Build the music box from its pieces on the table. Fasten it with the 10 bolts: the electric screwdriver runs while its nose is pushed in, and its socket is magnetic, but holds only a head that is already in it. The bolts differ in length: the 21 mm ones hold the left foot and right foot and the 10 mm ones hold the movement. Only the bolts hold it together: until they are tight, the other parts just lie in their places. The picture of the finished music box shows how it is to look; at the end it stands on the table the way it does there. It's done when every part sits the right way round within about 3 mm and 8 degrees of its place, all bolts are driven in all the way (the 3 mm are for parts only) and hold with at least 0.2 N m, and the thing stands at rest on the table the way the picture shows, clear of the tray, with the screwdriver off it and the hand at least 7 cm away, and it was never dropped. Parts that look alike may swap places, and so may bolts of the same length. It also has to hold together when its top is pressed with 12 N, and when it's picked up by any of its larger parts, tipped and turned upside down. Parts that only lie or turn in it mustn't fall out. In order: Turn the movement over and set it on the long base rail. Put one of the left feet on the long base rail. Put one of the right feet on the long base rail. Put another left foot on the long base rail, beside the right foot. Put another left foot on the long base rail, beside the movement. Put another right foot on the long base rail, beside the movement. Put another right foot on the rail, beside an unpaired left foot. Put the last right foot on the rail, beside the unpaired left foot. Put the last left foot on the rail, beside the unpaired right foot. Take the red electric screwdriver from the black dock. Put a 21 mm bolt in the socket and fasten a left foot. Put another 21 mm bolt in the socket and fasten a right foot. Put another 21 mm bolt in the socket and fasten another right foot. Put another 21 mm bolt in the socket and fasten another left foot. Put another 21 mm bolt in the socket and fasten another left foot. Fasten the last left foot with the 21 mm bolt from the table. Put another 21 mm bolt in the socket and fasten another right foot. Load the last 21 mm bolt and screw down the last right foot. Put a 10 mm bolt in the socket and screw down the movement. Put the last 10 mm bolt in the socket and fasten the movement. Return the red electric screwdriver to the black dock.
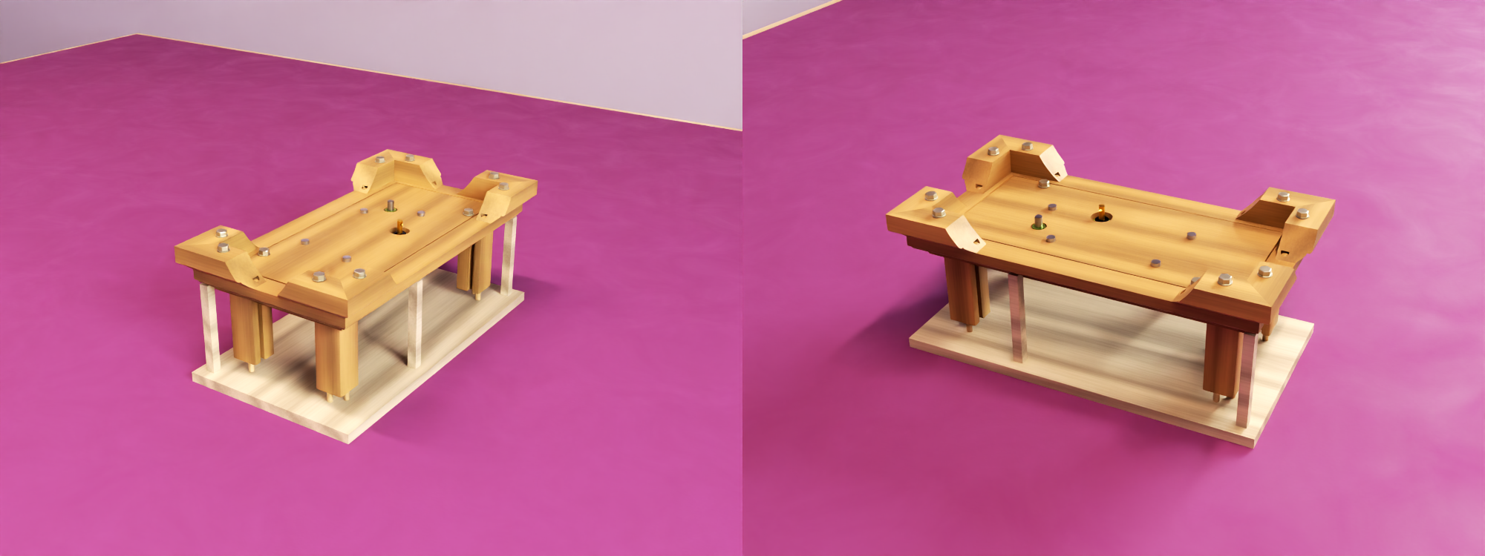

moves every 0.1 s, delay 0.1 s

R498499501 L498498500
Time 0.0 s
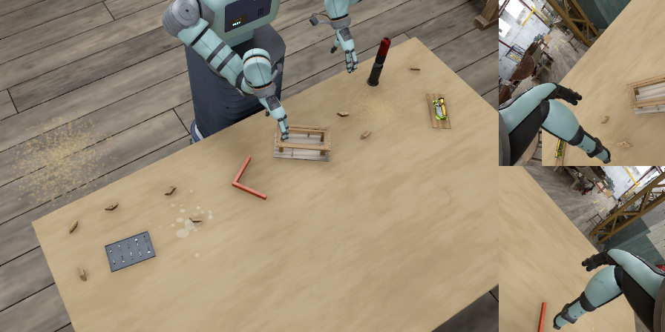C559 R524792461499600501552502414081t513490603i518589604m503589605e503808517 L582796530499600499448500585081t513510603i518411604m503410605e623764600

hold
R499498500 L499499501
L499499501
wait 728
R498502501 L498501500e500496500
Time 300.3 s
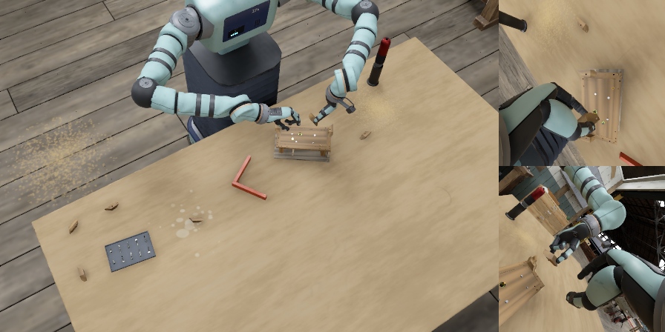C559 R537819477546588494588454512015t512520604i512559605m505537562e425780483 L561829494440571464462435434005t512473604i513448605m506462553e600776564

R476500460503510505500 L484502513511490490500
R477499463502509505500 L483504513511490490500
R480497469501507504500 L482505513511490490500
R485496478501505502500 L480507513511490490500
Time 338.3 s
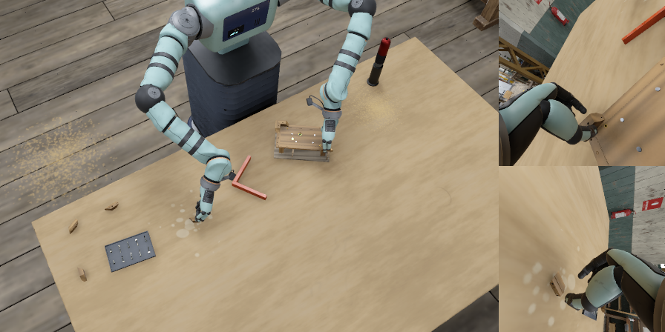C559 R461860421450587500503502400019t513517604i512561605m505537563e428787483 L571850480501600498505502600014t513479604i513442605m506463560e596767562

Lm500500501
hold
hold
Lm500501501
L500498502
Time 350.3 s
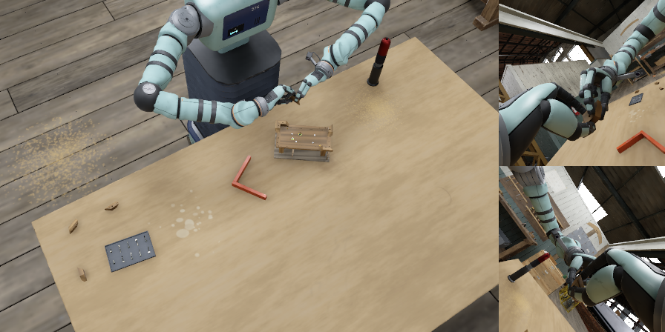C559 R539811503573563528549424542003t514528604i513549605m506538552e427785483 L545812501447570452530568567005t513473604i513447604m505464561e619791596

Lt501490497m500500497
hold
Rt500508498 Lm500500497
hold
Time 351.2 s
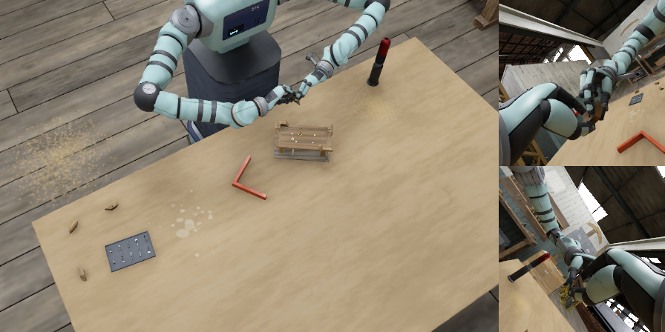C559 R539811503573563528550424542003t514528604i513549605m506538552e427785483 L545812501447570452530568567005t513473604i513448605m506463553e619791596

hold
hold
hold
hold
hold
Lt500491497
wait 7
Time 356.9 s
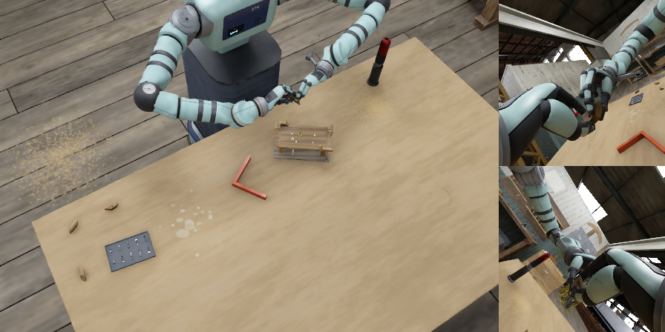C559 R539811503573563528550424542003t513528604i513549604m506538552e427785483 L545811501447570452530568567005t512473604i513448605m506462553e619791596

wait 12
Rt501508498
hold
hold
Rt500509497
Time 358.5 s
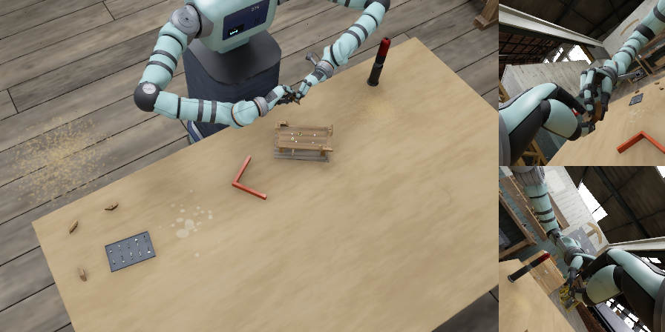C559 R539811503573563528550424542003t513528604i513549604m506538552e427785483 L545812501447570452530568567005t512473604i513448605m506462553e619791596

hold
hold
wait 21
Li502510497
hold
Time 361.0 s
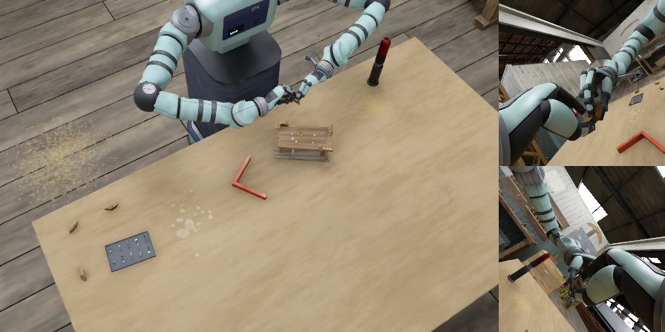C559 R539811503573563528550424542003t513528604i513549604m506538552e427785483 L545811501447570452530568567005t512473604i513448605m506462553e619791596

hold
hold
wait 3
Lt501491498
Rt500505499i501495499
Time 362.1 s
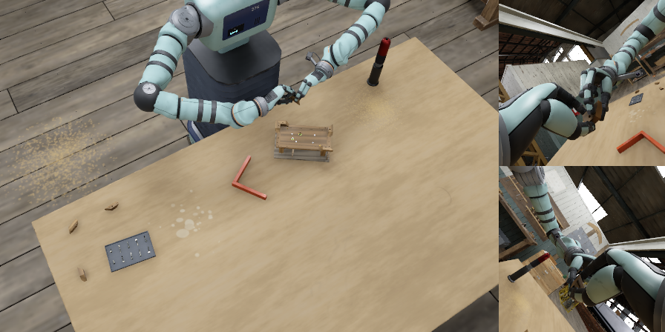C559 R539811503573563528550424542006t513526604i513551605m506538552e427785483 L545812501447570452530568567005t512473604i514448605m506462553e619791596

Rt500498500i500503500
Rt500495500i500506500m500499502
Rt500495500i500506500m500499504
Rm500500506
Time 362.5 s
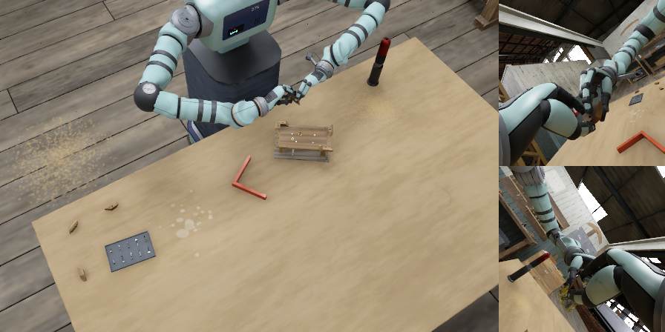C559 R539811503573563528550424542011t513523604i513555605m506537553e427785483 L545812501447570452530568567005t512473604i514448605m506462553e619791596

Rm500500505 Li501509497
R497497500i500501500m500500505
R490491498t500499500m500499504
R484486496500501501500 L501497503500499500500
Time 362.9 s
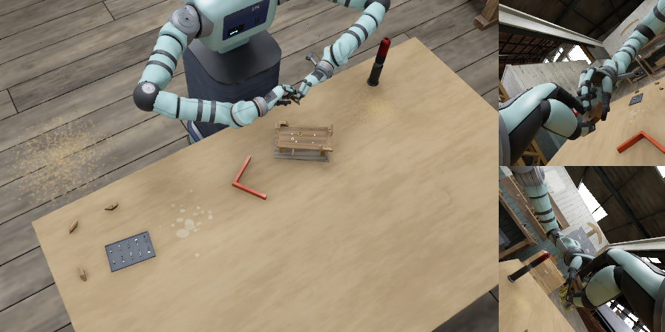C559 R538811502573563528550424542015t513520604i513558605m506537560e426785483 L545812501447570452530568567005t512473604i513448605m506462553e619791596

R479485493500504503500 L505492506501499499500
R473487490501507505500i500501500 L506490506504497497500
R463492485502511507500 L504494503508494494500
R456498482502513509500 L499501498512493492500
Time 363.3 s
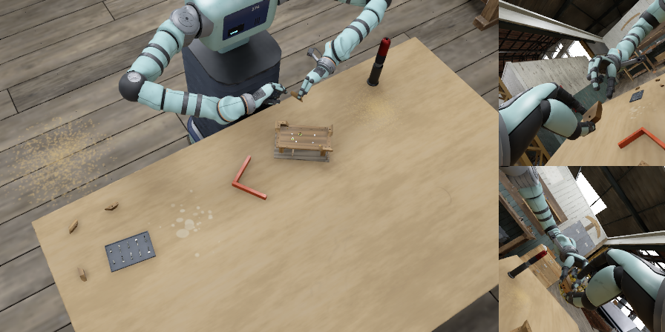C559 R528805498571567523557426536015t513520604i513559605m506536562e416778487 L547809502452574453530564571005t512473604i513448605m506462553e620788598

R454501481503512509500 L494509491513492492500
R454504480502511508500t500499500 L492515487513491491500
R454507481502511508500 L490521485513492491500
R454508481502511508500 L488524483513492491500
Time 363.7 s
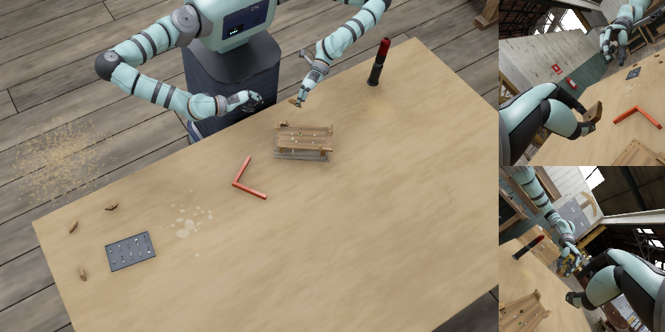C559 R507807489566575512572434521016t513519604i513559605m506536562e399769499 L546815498467587464527545585005t512473604i513448605m506462553e617783590

R454510480502510508500 L487526482513491491500
R454511480502510508500i500501500 L487528481512491491500
R454512480502510508500 L487530481512492491500t502490497
R455512480502510508500 L487532482513492491500
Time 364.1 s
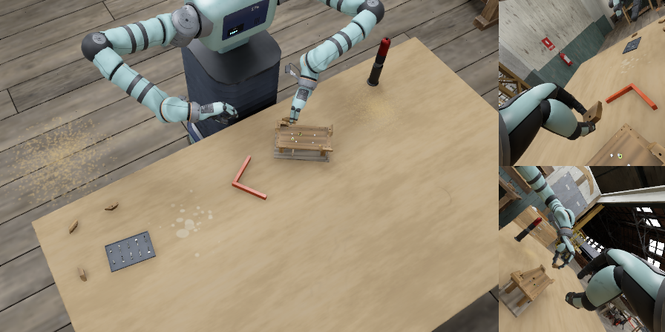C559 R486812480558581505581442507017t513519604i513560605m506536562e389762512 L540829490483596479520524595005t512473604i513448605m506462553e608782574

R456511481502510508500e491495518 L488534483512491491500
R456511481501510507500t500499500 L490533486511492492500
R457512481501510507500 L493528492509494494500
R457512481501509508500 L496521497505496495500
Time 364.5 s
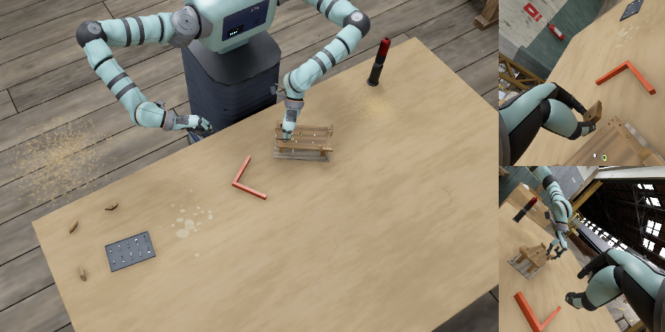C559 R466818470549587499587451492017t513519604i513560605m506536562e385759521 L536844483496600497511504599005t513473604i513448605m506462553e595783559

R457513481502510508500 L499517501
R457513480502510507500 L500512502
R458513479501510507500 Lt501491497
R458514479501510508500 L500500501500500500500
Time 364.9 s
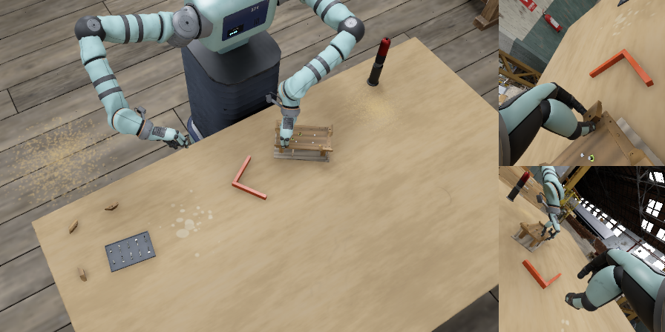C559 R446825461539592495589461477018t513518604i513560605m506536562e384757525 L535851483499600500508500600005t513473604i513448605m506462553e590786556

R457515480502510508500
R457516480501510508500i499501500
R457516480501511508500
R458516480501511508500
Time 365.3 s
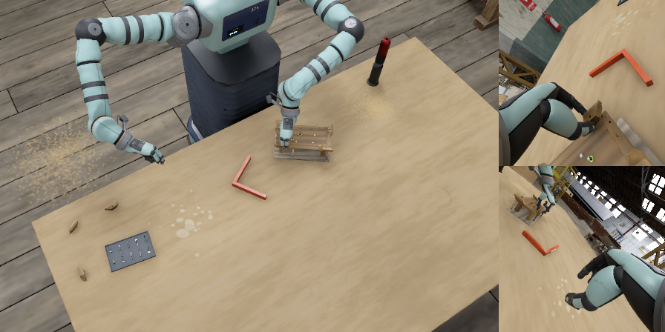C559 R426832452528596492588471463018t513518604i513561605m506536562e384758523 L535851483500600500508500600005t513473604i513448605m506462553e590786555

R458518481501511508500
R459519481502511508500
R460519480502511508500
R461519479501512509500
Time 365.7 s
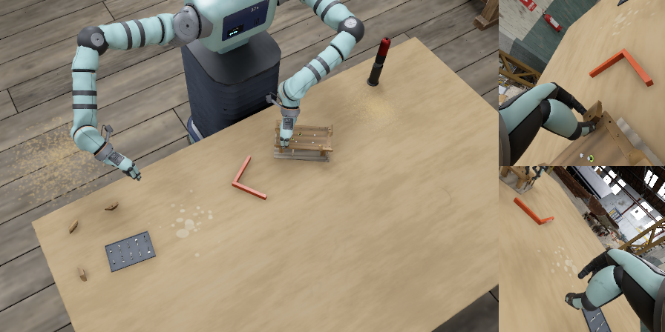C559 R406841443516598492583483448018t513518604i512561605m506536562e385762518 L535851483499600500508500600005t513473604i513448605m506462553e590786555

R462521480501513510500
R465524482501514510500
R470526484501514510500
R477526488502513509500
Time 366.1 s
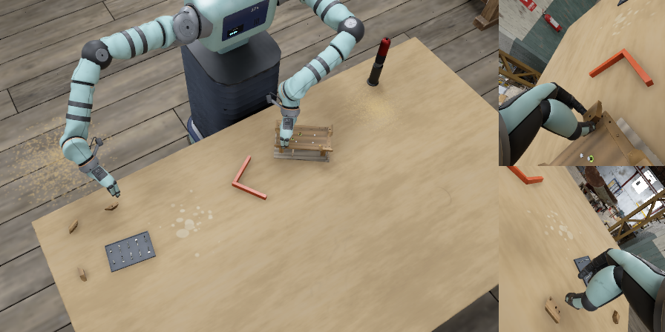C559 R389851434501600494573495432018t513518604i512561605m506536562e388769511 L535851483499600500508500600005t513473604i513448605m506462553e590786555

R489522494501509507500 Lt500491497
R498516499500504504500
hold
hold
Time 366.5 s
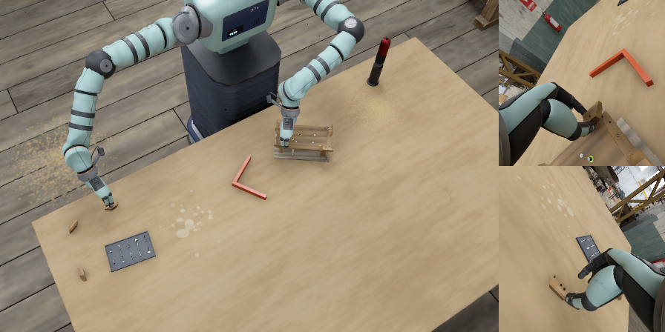C559 R384860432493600496566502425018t513518604i512561605m506536562e389775507 L535851483499600500508500600005t512473604i513448605m506462553e590786555

R501498501
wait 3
R501498502
Lt501491497
hold
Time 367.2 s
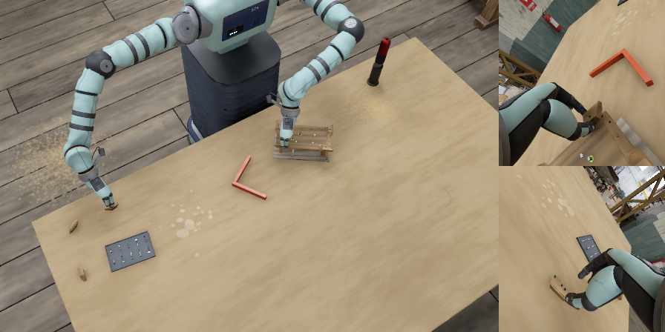C559 R384860432493600496566502425018t513518604i512561605m506536562e390775507 L535851483499600500508500600005t512473604i513448605m506462553e590786555

hold
hold
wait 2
Lt502491498
hold
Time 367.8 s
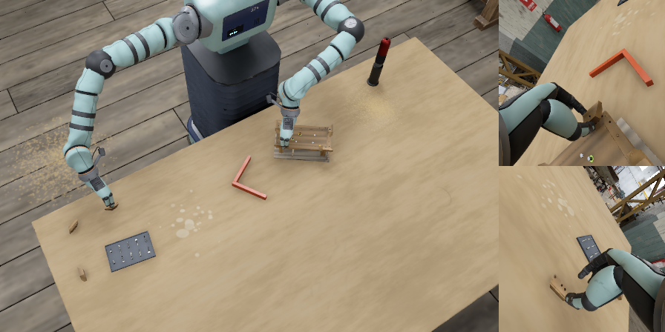C559 R385860432493600496566502425018t513518604i512561605m506536562e389775507 L535851483499600500508500600005t512473604i513448605m506462553e590786555

hold
hold
Lt501490497
L500500503498498502500
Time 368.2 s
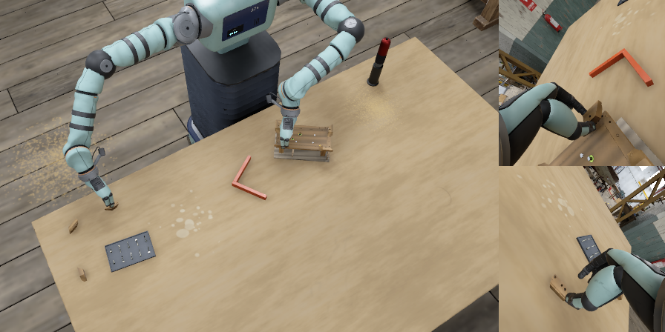C559 R385860432493600496566502425018t513518604i512561605m506536562e389775507 L535851483499600500508500600005t513473604i513448605m506462553e590786555

L500502504496496503500
L501502503
L501501502
hold
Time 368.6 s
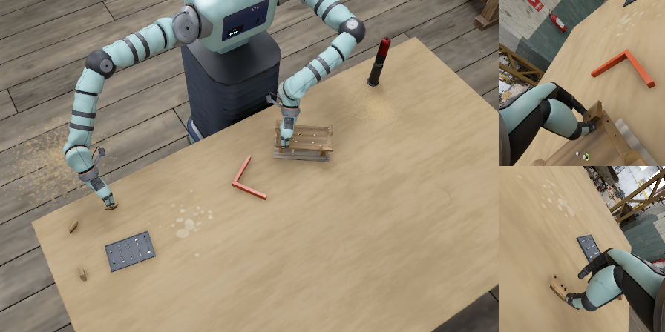C559 R385860432493600496566502425018t513518604i512561605m506536562e389775507 L536852484497600496505504600005t513473604i513448605m506462553e591788556

L500500501
L500500501
L500500501
L501500501
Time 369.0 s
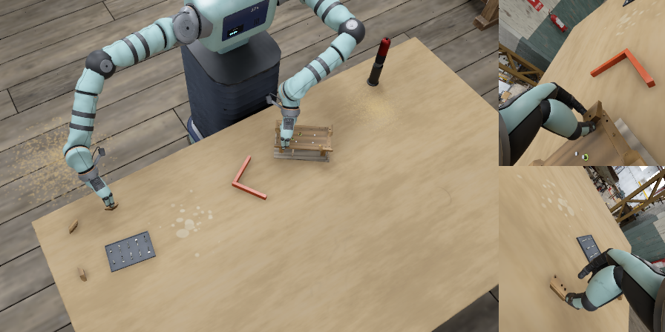C559 R384860432493600496566502425018t513518604i512561605m506536562e390775507 L535853483497600496505504600005t513473604i513448605m506462553e591789556

L501500501t500491497
L501500502
L501501502
hold
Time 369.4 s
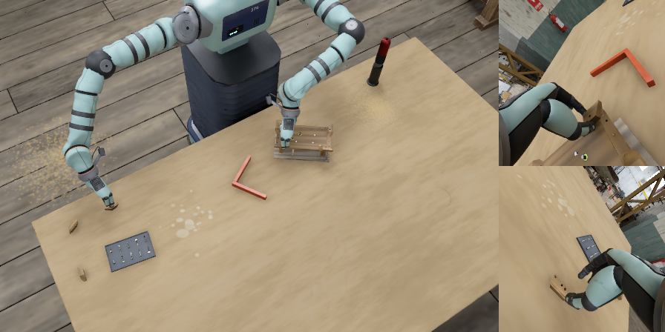C559 R384860432493600496566502425018t513518604i512561605m506536562e389775507 L536853483497600496505504600004t513472604i513449604m506462553e591789556

L500500501
L500500501
hold
L500501502t501494499
Lt501493498
L501499501
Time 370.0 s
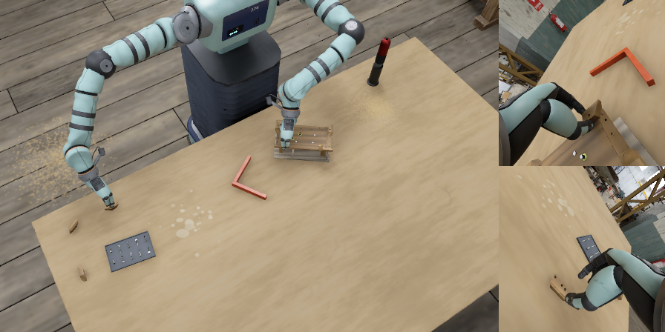C559 R385860432493600496566502425018t513518604i512561605m506536562e390776507 L536854484497600496505504600000t513470603i514451604m506462553e591789556

hold
hold
hold
hold
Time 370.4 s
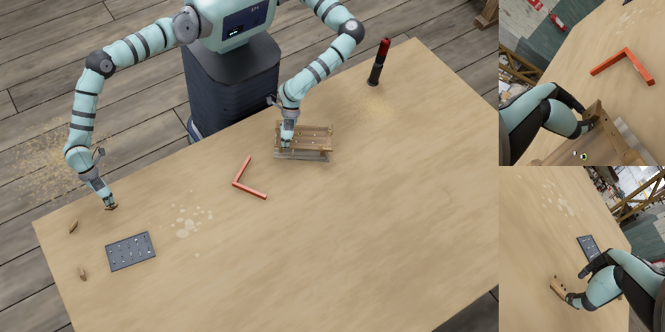C559 R385860432493600496566502425018t513518604i512561605m506536562e390776507 L536854483497600496505504600000t513469603i514451604m506462553e591789556

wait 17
Lt500495499i500505499
Lt500498500i500502500
Lt500501500i500499500
hold
Lt500502500i500498500
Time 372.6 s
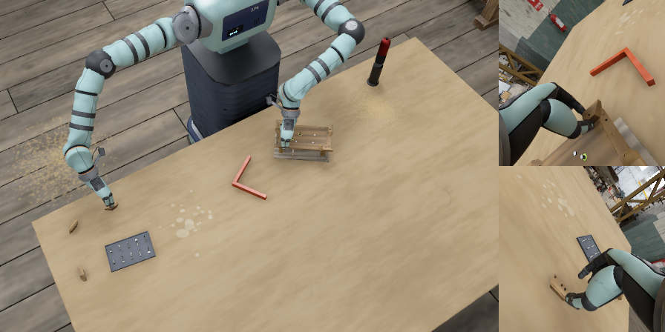C559 R384860432493600496566502425018t513518604i512561605m506536562e390776507 L536854483497600496505504600001t513470604i513450604m506462553e591789556

Lt500503500i500498500
Lt500505500i500496500
Lt500505500i500498500
Lt500505501
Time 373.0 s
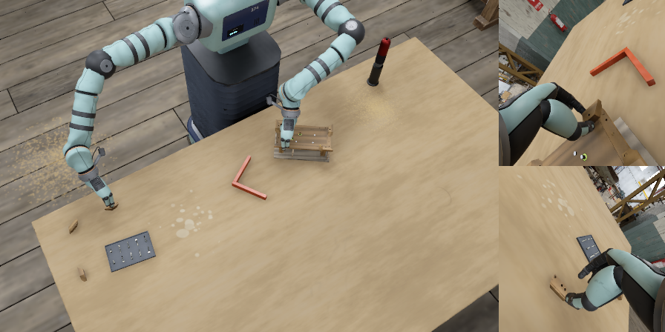C559 R385860432493600496566502425018t513518604i512561605m506536562e390776507 L536854483497600496505504600004t513472603i513447604m506462553e591789556

hold
L500498502
L500494502
L500489502t500502500
L499486501t500502500i500498500m500501504
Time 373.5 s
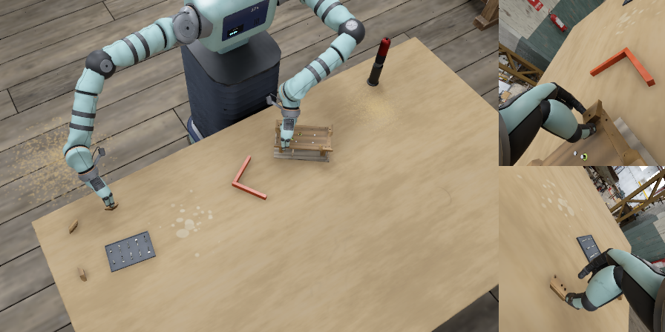C559 R385860432493600496566502425018t513518604i512561605m506536562e390775507 L536853484497600496505504600009t513476604i513446604m506462553e591789557

L499486501t500503501i500497501m500501506
L500490501i499497501m500501506
Li499497501m500500505
Lt500501500
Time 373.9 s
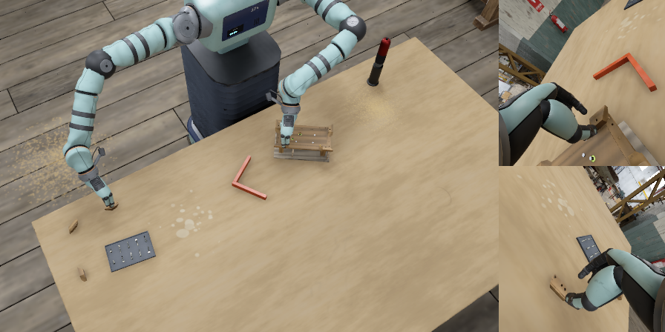C559 R384860432493600496566502425018t513518604i512561605m506536562e389775507 L535849483497600496505504600013t512479605i513443605m506464558e592785557

Li500499500
Lm499500502
hold
Lm500500501
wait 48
R501503501
